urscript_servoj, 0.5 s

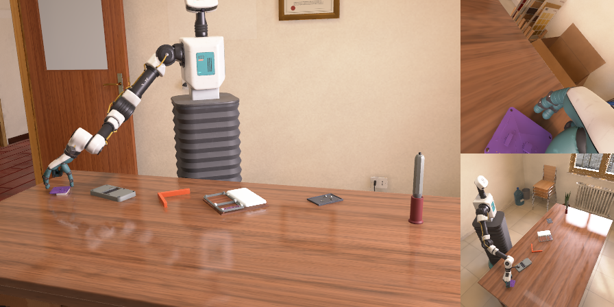R joints 8 43 57 5 -67 88, 318 -700 35, -1 -2 -100, -11 -99 2, 84, tips 15 -3 124, 24 96 126, 6 96 125, -10 40 66, -21 39 60. Torso joints 405. Base. Camera 2410 -391 653, -95 20 -25, 21 98 -4
servoj([0.1333, 0.7569, 0.9903, 0.0917, -1.1654, 1.5296])
rq_move(32)
set_thumb([0.015, -0.003, 0.124])
set_index([0.024, 0.096, 0.126])
set_middle([0.006, 0.096, 0.125])
set_ring([-0.010, 0.040, 0.066])
set_little([-0.021, 0.039, 0.060])
set_torso([0.405])
set_base([0.000, 0.000, 0.0000])

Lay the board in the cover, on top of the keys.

servoj([0.1815, 0.7198, 0.8924, 0.0437, -1.1018, 1.5237])
set_ring([-0.010, 0.040, 0.065])
